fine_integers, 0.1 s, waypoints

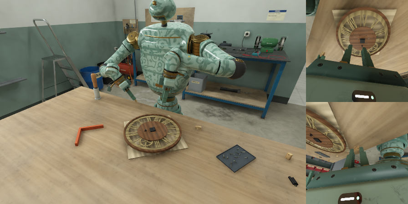R 388 -59 111, -20 52 -83, -62 -72 -31, 16. L 451 189 196, 11 -16 -98, 87 50 1, 29. Base. Camera 1098 507 578, -75 -45 -49, -50 86 -1
38765,-5884,11127,-25042,8142,5021,1596,45121,18851,19615,14811,25649,-1325,2898,0,0,0

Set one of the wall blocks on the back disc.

41161,65,14765,-20929,10535,8832,29,42101,11283,22902,15333,24758,-1742,2898,-5,-36,-4
